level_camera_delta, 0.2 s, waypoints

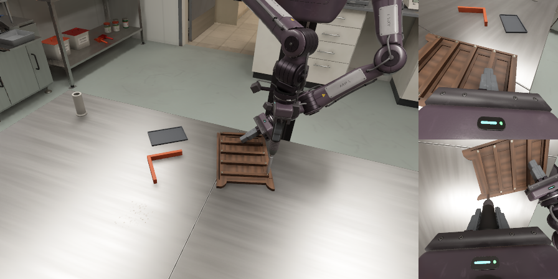R 232 531 748, -1 100 1, 17 0 99, 31. L 166 696 931, -82 56 -15, -18 0 98, 0. Base. Camera 1490, 3 60 80, 100 -4 0

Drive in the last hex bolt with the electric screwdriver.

R499504500500500500469 L505513501501500496500 B500500500
